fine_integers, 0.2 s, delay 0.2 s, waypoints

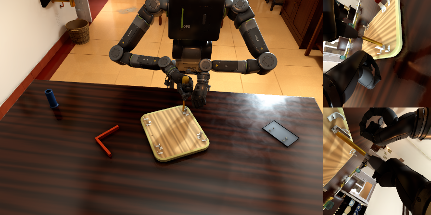R 491 -32 190, 99 0 -10, -1 99 -11, 0, tips 15 57 118, 22 49 123, 5 41 118, -10 39 74, -21 37 70. L 400 58 44, 17 30 -94, -86 50 0, 0, tips 18 -40 106, 20 -50 107, 7 -44 68, -10 -42 60, -21 -40 54. Base. Camera 1369 -37 943, -73 -8 -68, -11 99 -1
49066,-3152,18970,-915,16733,-893,0,1459,5721,11752,2227,4931,12339,494,4075,11809,-987,3882,7358,-2106,3657,7035,39969,5837,4450,-14085,24470,2523,0,1797,-4018,10607,1956,-5038,10712,671,-4393,6761,-1003,-4167,6005,-2123,-4027,5435,0,0,0

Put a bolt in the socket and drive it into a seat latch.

49063,-2984,18901,-897,16773,-882,0,2089,6426,11426,1954,3762,11750,496,4229,11949,-993,4057,6565,-1993,3889,5986,39961,5846,4456,-14085,24470,2521,0,1841,-4307,10456,2007,-4720,10541,667,-4382,6612,-1010,-4166,5934,-2086,-4032,5437,-2,14,-7
